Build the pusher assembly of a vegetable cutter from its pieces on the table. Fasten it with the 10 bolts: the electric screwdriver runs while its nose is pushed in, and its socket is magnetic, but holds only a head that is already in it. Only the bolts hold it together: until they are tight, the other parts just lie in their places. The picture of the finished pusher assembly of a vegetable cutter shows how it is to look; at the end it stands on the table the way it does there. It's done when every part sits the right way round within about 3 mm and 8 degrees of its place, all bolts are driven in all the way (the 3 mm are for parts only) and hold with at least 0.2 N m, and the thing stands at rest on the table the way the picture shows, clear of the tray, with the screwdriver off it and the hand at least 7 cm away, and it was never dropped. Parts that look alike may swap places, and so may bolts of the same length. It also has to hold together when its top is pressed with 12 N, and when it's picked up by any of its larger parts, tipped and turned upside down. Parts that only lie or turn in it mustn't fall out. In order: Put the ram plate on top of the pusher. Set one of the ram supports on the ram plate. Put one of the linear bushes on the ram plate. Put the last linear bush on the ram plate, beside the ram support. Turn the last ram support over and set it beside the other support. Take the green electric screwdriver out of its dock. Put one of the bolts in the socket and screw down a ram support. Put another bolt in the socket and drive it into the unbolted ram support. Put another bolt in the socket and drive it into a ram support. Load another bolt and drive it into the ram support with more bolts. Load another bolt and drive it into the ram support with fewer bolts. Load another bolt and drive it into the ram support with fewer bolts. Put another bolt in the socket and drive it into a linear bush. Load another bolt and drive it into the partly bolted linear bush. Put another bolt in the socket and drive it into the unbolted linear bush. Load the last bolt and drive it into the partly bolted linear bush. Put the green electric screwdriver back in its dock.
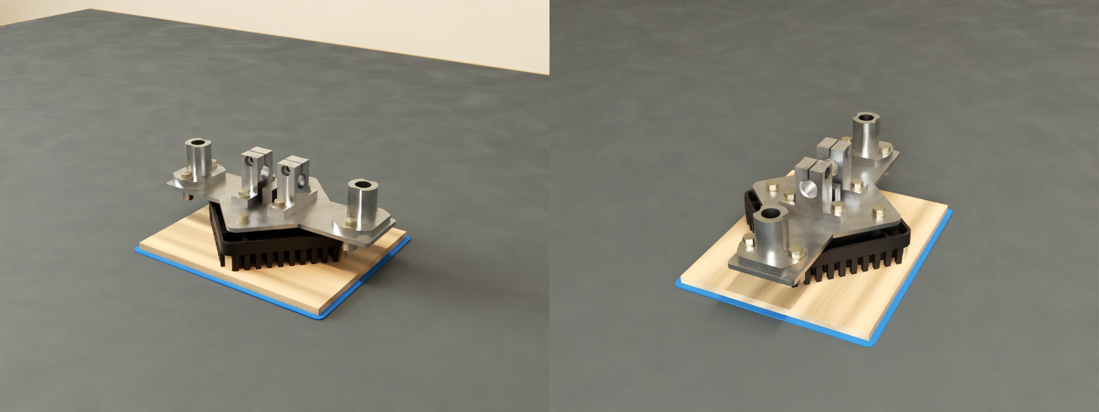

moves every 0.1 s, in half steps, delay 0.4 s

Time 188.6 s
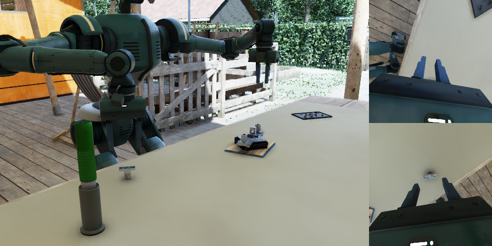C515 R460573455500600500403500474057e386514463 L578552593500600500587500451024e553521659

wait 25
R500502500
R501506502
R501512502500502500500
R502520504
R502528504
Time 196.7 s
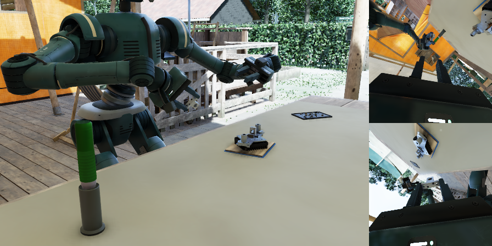C515 R506549498559545567435576507041e398527462 L547537540433509426568548445030e548548644

R524480521513500486500
R510492511505502493500
hold
hold
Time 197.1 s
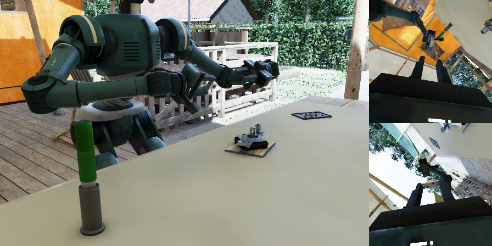C515 R520539510567509574457586528041e409540465 L545537537433500426564550442030e547552642

R500500500
hold
hold
L496500497
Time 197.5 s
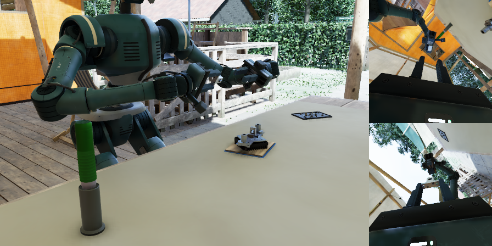C515 R523536513567500574463587533041e411544467 L545536537433500426564550442030e547552642

L492500493
L485500488
L477502481
L468500472
L461500464
L463500463
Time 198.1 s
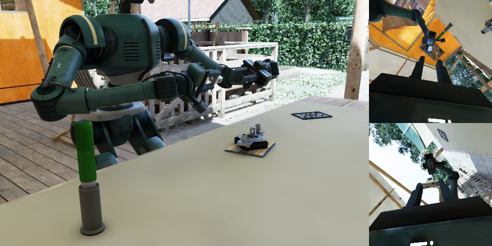C515 R523536513567500574463587533041e412544467 L545537536433500426564550442030e547552642

L467500467
L477498473
L486500482
L493500490
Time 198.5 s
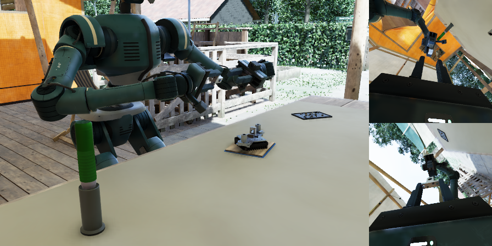C515 R523536513567500574463587533041e412544467 L538537531433500426564550442030e547554639

hold
hold
hold
hold
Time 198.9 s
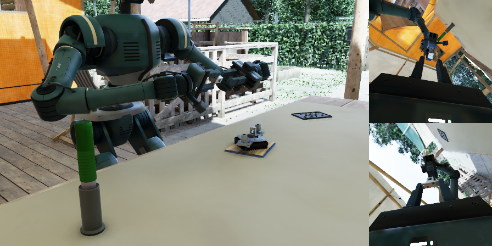C515 R523536513567500574463587533041e412543467 L533537525433500426564550442030e547555635

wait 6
L496500497
L494500492498498501500
L487500484
L482502478496500502500
L477500473
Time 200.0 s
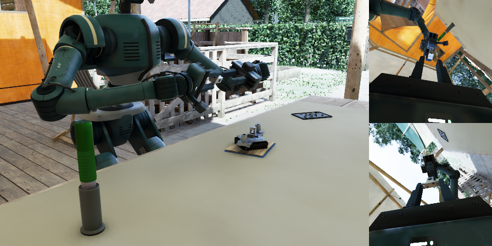C515 R523536513567500574463587533041e412544467 L533537524433500426564550442030e547555634

L476498472497498499500
L476498476497498499500
L484500481
L489500488
